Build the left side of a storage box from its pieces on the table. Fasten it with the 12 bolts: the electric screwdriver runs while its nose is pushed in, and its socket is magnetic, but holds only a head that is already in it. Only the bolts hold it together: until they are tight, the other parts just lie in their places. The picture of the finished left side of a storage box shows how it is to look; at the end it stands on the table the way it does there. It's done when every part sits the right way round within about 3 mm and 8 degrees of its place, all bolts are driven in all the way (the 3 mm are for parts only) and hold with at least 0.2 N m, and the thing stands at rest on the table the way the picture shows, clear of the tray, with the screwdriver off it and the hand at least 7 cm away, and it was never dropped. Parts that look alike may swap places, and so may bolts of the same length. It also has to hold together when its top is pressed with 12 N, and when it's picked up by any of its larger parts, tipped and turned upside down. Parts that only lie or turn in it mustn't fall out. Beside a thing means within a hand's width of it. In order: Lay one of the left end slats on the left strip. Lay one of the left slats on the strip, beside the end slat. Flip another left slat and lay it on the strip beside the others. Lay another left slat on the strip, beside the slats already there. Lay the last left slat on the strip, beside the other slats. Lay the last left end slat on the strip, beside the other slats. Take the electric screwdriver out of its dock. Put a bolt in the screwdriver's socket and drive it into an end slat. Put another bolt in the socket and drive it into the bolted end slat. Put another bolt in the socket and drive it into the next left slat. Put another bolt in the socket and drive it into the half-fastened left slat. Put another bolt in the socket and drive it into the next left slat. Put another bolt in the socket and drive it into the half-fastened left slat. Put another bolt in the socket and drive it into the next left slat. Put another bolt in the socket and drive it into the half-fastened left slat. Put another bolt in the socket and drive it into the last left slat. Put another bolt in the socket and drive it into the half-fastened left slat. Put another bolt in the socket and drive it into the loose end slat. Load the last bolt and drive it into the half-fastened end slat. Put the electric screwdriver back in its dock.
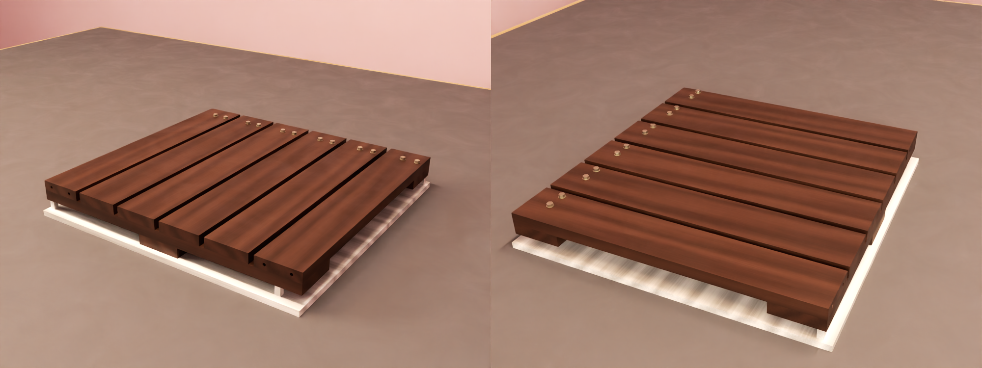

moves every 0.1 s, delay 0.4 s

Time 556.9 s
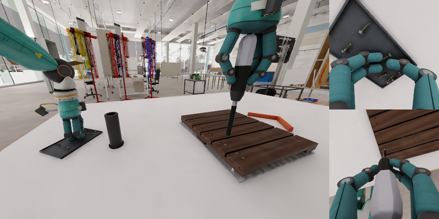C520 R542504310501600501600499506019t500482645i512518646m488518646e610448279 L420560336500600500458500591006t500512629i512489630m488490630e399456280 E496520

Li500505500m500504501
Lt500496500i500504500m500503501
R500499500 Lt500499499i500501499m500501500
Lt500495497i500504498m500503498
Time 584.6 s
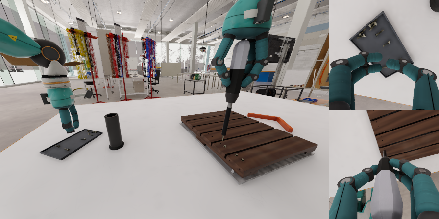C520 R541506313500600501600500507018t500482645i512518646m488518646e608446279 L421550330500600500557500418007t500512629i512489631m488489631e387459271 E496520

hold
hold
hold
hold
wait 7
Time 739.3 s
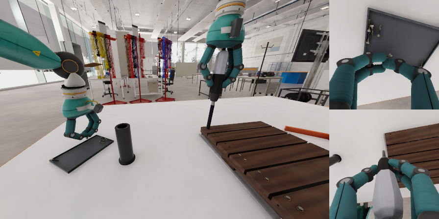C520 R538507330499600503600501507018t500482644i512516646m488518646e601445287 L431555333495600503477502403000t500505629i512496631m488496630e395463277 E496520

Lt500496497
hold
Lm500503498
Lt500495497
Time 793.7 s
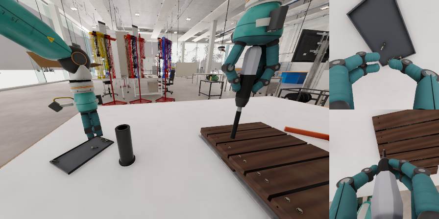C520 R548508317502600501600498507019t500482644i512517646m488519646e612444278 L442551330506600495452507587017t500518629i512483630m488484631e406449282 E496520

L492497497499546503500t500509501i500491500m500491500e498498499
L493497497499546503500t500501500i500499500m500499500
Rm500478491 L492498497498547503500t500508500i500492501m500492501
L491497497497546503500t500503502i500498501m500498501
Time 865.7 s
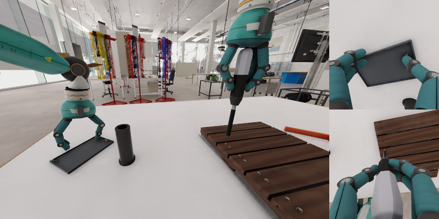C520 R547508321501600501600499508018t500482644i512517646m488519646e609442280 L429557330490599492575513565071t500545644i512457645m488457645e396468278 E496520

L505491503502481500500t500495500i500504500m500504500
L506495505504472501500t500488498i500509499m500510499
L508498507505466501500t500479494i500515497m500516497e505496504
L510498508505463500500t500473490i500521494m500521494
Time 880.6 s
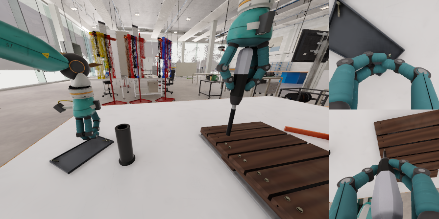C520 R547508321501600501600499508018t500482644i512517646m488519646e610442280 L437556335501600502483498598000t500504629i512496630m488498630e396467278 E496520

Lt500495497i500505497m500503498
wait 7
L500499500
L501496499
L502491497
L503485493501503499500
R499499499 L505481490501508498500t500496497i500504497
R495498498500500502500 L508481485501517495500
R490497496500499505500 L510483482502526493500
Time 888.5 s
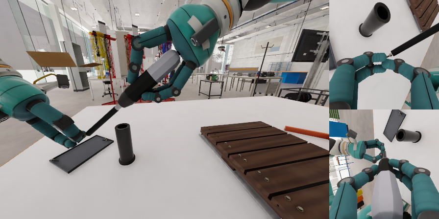C520 R490505300423564496562576518018t500483644i512517646m488519646e607458286 L458533296564577505566448446000t500504629i512496631m488497630e369465245 E496520

R499500500484514499500
R499500500482515498500
R499500500481516498500
R499500500480517499500
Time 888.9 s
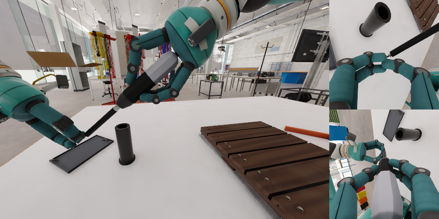C520 R489506300423564496564577508018t500483644i512517646m488519646e606458287 L458534296564577505566448446000t500504629i512496631m488497630e369465245 E496520

R500500500480517499500e497491500
R500500500481516498500
R500499500481516498500
R500499500481516498500
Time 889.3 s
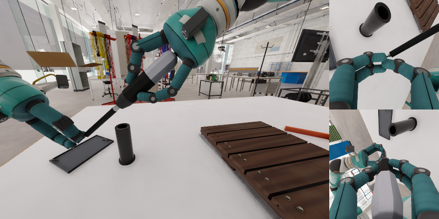C520 R489506301424565496564573475018t500483644i512517646m488519646e606455287 L458534296564577505566448446000t500504629i512496631m488497630e369465245 E496520

R500500501483514499500
R499500500487512499500
R499500500491508499500
R500499500494505499500
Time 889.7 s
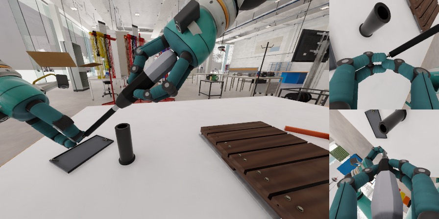C520 R489506300424565496554559440018t500482644i512517646m488519646e605452287 L458533296564576505566448446000t500504629i512496631m488497630e369465245 E496520

hold
hold
hold
hold
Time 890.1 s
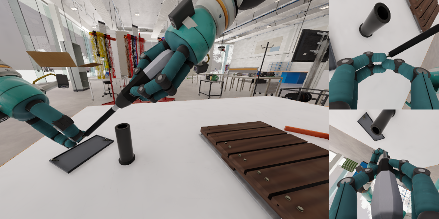C520 R489506301425566496543544421018t500482644i512517646m488519646e604450287 L458533296564576505566448446000t500504629i512496631m488497630e368465245 E496520

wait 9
R500499499
R501498499
R502497500
R504496501501499500500
R505497501505496501500
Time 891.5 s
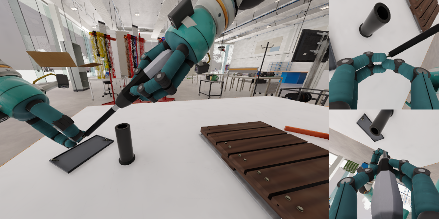C520 R489506301425566496541542419018t500482644i512517646m488519646e604450287 L458533296564577505566448446000t500504629i512496631m488497630e369465245 E496520

R504498501511491501500
R503499500518484502500
R502500500525477502500
R503501500532473502500
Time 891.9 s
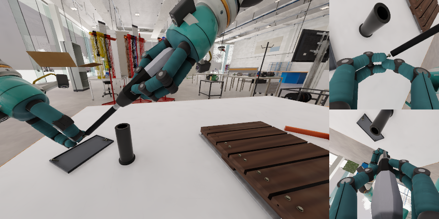C520 R490505301425566496542542419018t500482644i512517646m488519646e605450286 L458533296564576505566448446000t500504629i512496631m488497630e369465245 E496520

R502501500535471503500e504510498
R502502499532472503500
R502501499527476502500
R502502500520483502500
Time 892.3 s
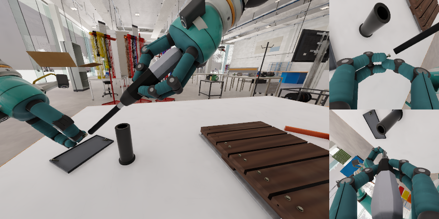C520 R492505301425565495556561444018t500482644i512517646m488519646e607453285 L458533296564577505566448446000t500504629i512496631m488497630e369465245 E496520

R501500500513489501500 L500500500
R500500500506495500500
L500500500
R500499500
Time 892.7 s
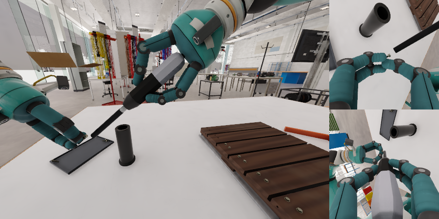C520 R492507301424565495565576503018t500483644i512517646m488519646e609459285 L458534296564577505566448446000t500504629i512496631m488497630e369466245 E496520

hold
hold
hold
hold
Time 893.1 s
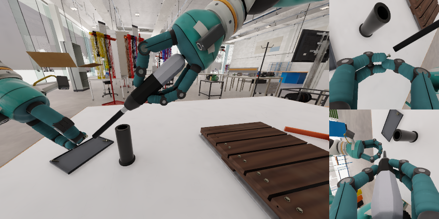C520 R492507301424565495563575518018t500482644i512517646m488519646e609460285 L458534296564577505566448446000t500504629i512496631m488497630e369466245 E496520

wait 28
R499499500
R497498500
R496497499
R496497499
R495497499
R495498500
R496498500 L500499500
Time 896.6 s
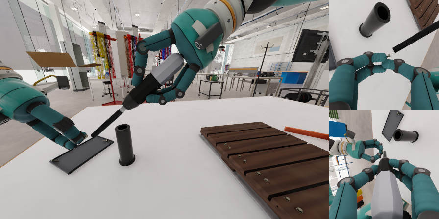C520 R492506301424565495563575518018t500482644i512517646m488519646e608460285 L458534296564577505566448446000t500504629i512496631m488497630e369466245 E496520

R497500500
R498501500
R498501500
R498501500498501500500
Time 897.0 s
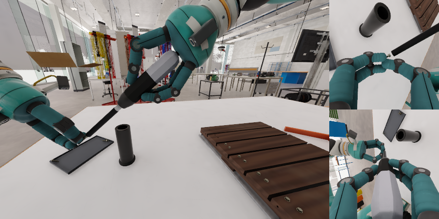C520 R490506300424565495563575518018t500482644i512517646m488519646e607459286 L458534296564577505566448446000t500504629i512496631m488497630e369466245 E496520

R499501500495505500500
R499501500491508499500
R499500500486511499500e497493502
R499500500483514498500 Le501498502
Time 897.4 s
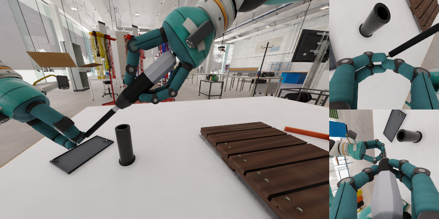C520 R489506301424565495563575518018t500483644i512517646m488519646e606460287 L458534296564577505566448446000t500504629i512496631m488497630e369465245 E496520

R499500500481516498500
R499498501481517498500
R499501501480517498500
R499500501480517498500
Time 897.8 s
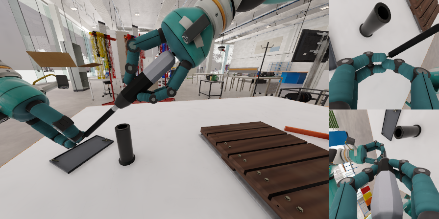C520 R488506301424565495565576496018t500483644i512517646m488519646e605458287 L458534296564577505566448446000t500504629i512496631m488497630e369465245 E496520

R499500501480517498500
R500500501480517498500
R500500500482516498500
R500499500484514498500
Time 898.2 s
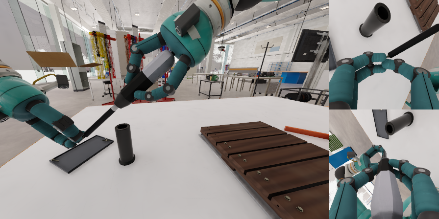C520 R488506301425566495562567459018t500483644i512517646m488519646e604454288 L458533296564577505566448446000t500504629i512496631m488497630e369464246 E496520

R500500501487511498500
R500500501492507499500
R500500500496504500500
hold
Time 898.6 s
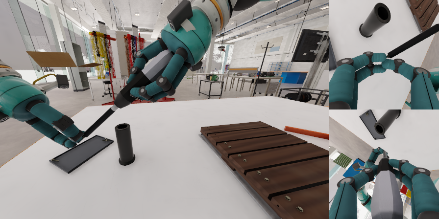C520 R488506301426567494550549429018t500482644i512517646m488519646e603452288 L458533296564577505566448446000t500504629i512496631m488497630e369464246 E496520

hold
hold
hold
hold
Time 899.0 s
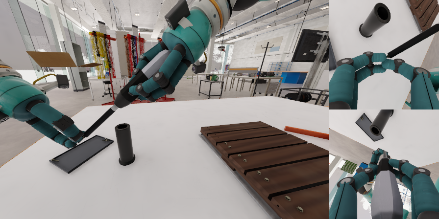C520 R488506301426567494543540419018t500482644i512517646m488519646e603451288 L458533296564576505566448446000t500504629i512496631m488497630e369464246 E496520

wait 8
R500499501
hold
R501498501
R503496500
R505496500504497500500
R505497500509492501500
R504499500517485502500
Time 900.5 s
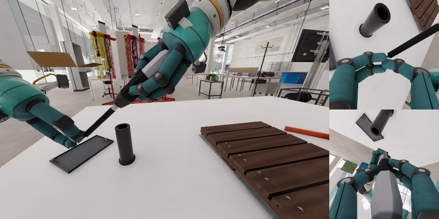C520 R488506302426567494543540419018t500483644i512517646m488519646e603451288 L458533296564576505566448446000t500504629i512496631m488497630e369464246 E496520

R503500500524478503500
R503501500530473504500
R503502500534471504500e505512498
R503503499533472504500 L500501500
